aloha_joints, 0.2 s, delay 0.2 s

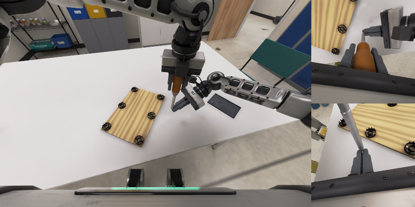R joints 61 48 -81 91 -51 63 -87, 396 -88 64, -28 78 -56, 94 33 0, 2. L joints 116 -1 -108 85 -61 76 69, 391 -76 205, -1 0 -100, -17 -99 0, 37. Torso joints 358. Base. Head 0 52. Camera 115 0 464, 62 0 -79, 0 -100 0
[2.027, -0.024, -1.888, 1.481, -1.060, 1.320, 1.196, 0.33, 1.063, 0.838, -1.417, 1.587, -0.895, 1.103, -1.526, 0.01, 0.358, 0.000, 0.000, 0.000, -0.002, 0.908]

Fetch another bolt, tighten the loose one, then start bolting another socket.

[2.033, -0.026, -1.897, 1.484, -1.053, 1.311, 1.262, 0.24, 1.063, 0.839, -1.417, 1.587, -0.895, 1.103, -1.526, 0.00, 0.358, 0.000, 0.000, 0.000, 0.000, 0.906]
